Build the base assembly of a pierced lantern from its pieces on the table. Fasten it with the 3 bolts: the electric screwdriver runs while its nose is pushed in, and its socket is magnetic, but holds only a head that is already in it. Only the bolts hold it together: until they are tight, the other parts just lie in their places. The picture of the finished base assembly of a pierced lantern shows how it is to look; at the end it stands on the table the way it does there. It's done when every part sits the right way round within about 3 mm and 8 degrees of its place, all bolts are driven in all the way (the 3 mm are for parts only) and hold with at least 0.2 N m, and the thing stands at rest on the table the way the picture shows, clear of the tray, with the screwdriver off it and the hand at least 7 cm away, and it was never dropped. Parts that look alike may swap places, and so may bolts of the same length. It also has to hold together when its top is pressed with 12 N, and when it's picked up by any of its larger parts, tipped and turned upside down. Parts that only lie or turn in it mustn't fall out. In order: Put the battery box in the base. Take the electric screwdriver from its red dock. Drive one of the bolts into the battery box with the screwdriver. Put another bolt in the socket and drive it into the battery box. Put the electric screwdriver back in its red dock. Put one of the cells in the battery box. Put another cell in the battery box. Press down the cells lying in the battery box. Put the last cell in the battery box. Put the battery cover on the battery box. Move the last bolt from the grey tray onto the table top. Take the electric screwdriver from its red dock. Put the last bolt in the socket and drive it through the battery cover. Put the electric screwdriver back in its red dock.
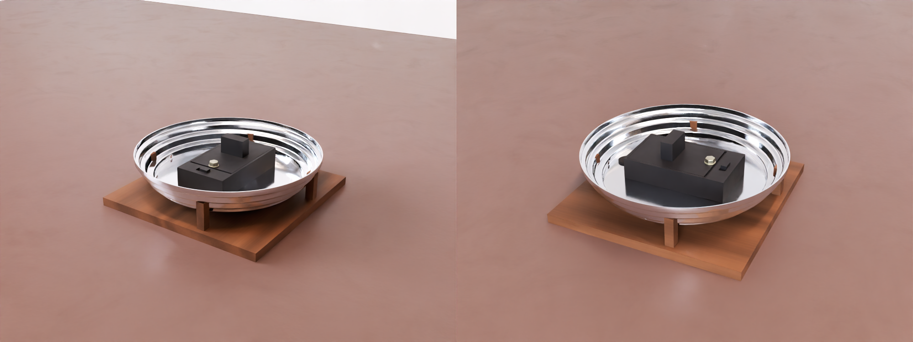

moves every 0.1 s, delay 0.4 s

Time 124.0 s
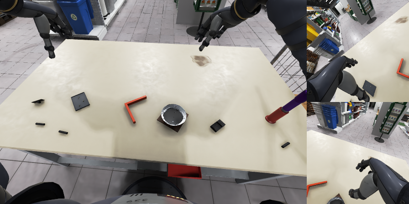C553 R545562362453588497513510599064t515507624i524585626m506587625r490540566l479539560e611559291 L425556350500600500493500400096t515512623i521394624m504394625r487393622l472396602e382566290

R516514487488509528500t500495500i500501500m500501500r500500501l500500501
R516515486488509528500i501505500
R516515486487510527500t499482502m500508501l500500502
R514515486486511527500
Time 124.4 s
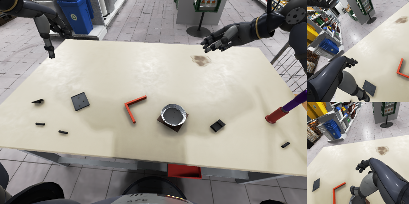C553 R552565356415553497516531594038t516525623i523578625m506577624r490540564l479539558e623573273 L425556350500600500493500400096t515512623i521394624m504394625r487393622l472396602e382566290

R513516485485511526500
R512516485484510525500
R511516485484511525500
R511517485483512524500
